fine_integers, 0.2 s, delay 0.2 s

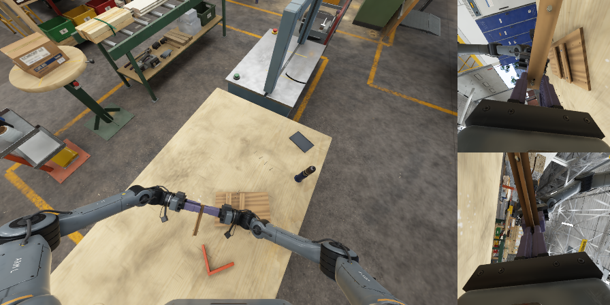R 296 108 161, 22 96 19, -47 -7 88, 5. L 303 145 167, -23 -95 -19, 46 7 -88, 28. Base. Head 0 64. Camera 222 0 931, 44 0 -90, 0 -100 0
29588,10800,16109,-1954,17168,19700,546,30295,14458,16746,7783,21927,-19027,2769,0,0,0,19,11183

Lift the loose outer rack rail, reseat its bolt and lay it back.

29708,11202,16209,-1978,17164,19673,668,30297,14427,16770,7769,21928,-19047,0,7,8,0,38,11185
